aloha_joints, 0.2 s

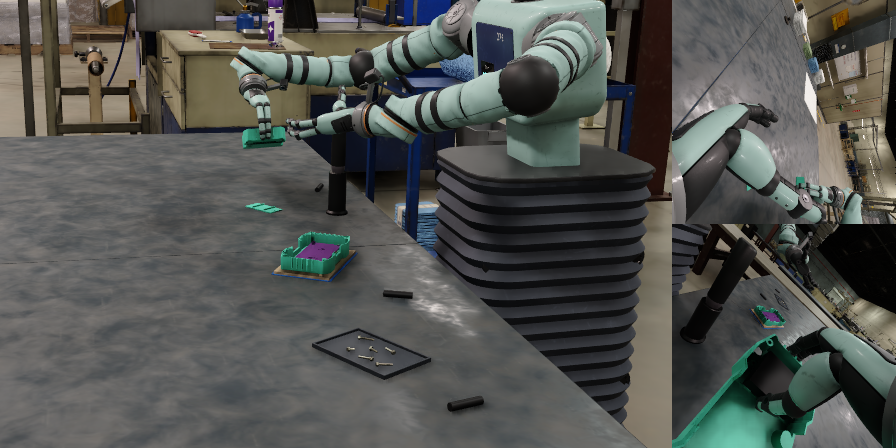R joints 45 54 -22 69 144 -105 -41, 520 -292 151, -6 28 -96, 11 96 27, 48, tips 14 10 105, 17 69 105, 4 71 105. L joints 64 70 -77 123 131 24 59, 489 67 277, 16 -96 24, -85 0 53, 81, tips 13 18 99, 17 -99 97, 3 -103 96. Torso joints 243. Base. Camera 910 1851 566, -24 -93 -27, -97 25 3
[1.118, 1.228, -1.345, 2.152, 2.283, 0.424, 1.021, 1.00, 0.013, 0.018, 0.099, 0.017, -0.099, 0.097, 0.003, -0.103, 0.096, 0.786, 0.938, -0.381, 1.196, 2.520, -1.826, -0.708, 0.59, 0.014, 0.010, 0.105, 0.017, 0.069, 0.105, 0.004, 0.071, 0.105, 0.243, 0.000, 0.000, 0.000]

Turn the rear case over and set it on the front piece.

[1.118, 1.229, -1.345, 2.153, 2.283, 0.424, 1.021, 1.00, 0.013, 0.026, 0.094, 0.018, -0.105, 0.095, 0.003, -0.105, 0.096, 0.770, 0.910, -0.352, 1.264, 2.554, -1.735, -0.635, 0.41, 0.017, 0.052, 0.089, 0.017, 0.043, 0.099, 0.002, 0.054, 0.101, 0.243, 0.000, 0.000, 0.000]
